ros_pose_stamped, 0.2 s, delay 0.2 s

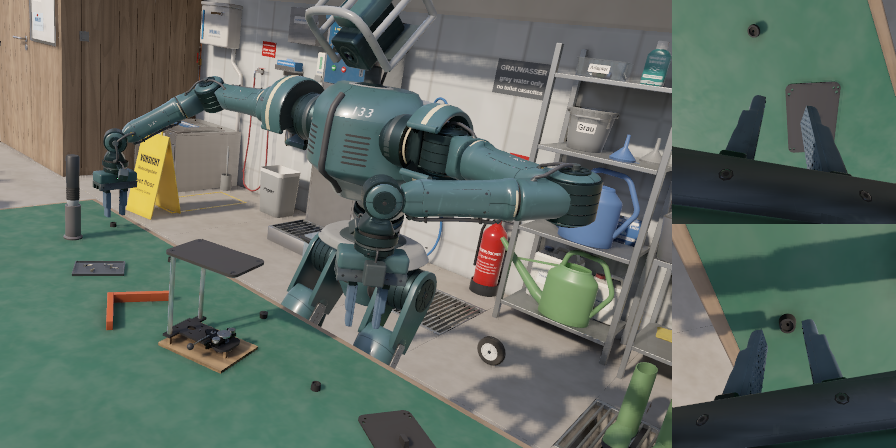R 282 -674 806, -1 0 -100, 100 1 -1, 34. L 368 324 927, 0 0 -100, -72 69 0, 34. Base. Camera 1056 824 1348, -73 -62 -30, -67 73 13
right_pose: {position: {x: 0.2818, y: -0.6743, z: 0.8057}, orientation: {x: -0.705, y: -0.709, z: 0.000, w: 0.003}}
right_gripper: {position: 0.0336}
left_pose: {position: {x: 0.3676, y: 0.3244, z: 0.9274}, orientation: {x: -0.394, y: 0.919, z: 0.000, w: 0.000}}
left_gripper: {position: 0.0344}
base: {forward: 0.0000, left: 0.0000, turn_left: 0.000}

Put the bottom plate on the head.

right_pose: {position: {x: 0.2824, y: -0.6744, z: 0.8061}, orientation: {x: -0.705, y: -0.709, z: 0.000, w: 0.003}}
left_pose: {position: {x: 0.3727, y: 0.4086, z: 0.8810}, orientation: {x: -0.475, y: 0.880, z: 0.001, w: 0.001}}
base: {forward: -0.0001, left: 0.0002, turn_left: 0.000}
